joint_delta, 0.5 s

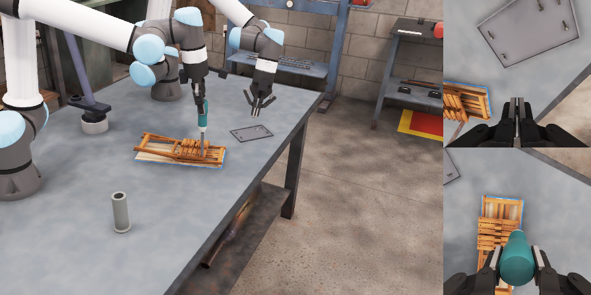R joints 28 9 101 119 89 3, 498 -29 230, 12 7 -99, 43 -90 -1, 34. L joints -2 14 109 121 71 111, 587 224 128, -4 -33 -94, 91 38 -17, 2. Camera 1077 -1068 772, -38 78 -51, 89 45 3

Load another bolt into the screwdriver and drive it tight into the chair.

R492486520520488493466 L480500580628289237498
